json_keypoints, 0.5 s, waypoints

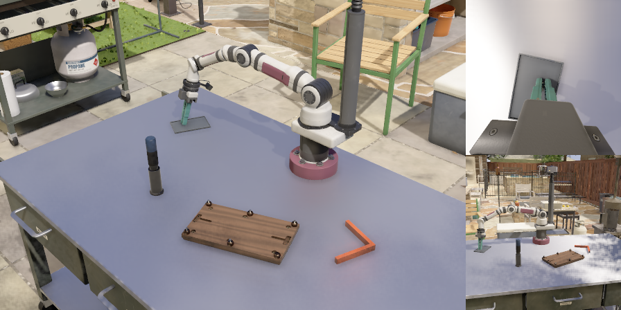R 114 -579 17, 26 -9 -96, -33 -94 0, 6. Camera 1370 1070 1114, -58 -63 -52, -72 69 -3
{"arm": {"points": [82.9, -568.4, 132.3, 118.4, -566.8, 17.0, 109.8, -591.3, 16.9]}}

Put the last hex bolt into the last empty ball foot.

{"arm": {"points": [70.3, -557.9, 150.3, 103.3, -554.1, 34.6, 99.7, -573.7, 34.6]}}
